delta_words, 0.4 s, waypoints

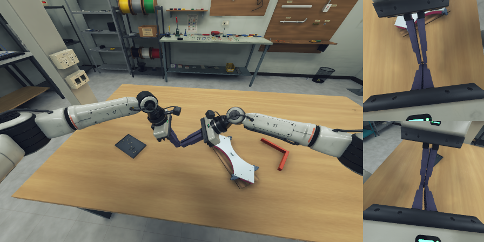R 12 471 338, -75 67 1, 1 0 100, 6. L -20 475 338, 37 93 0, 0 0 -100, 2. Base. Head 0 44. Camera 564, 0 69 72, 100 0 0

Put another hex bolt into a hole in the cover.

R right 0 tipaway 0 close 6 L near 1 tipright 1 open 12 B500500500
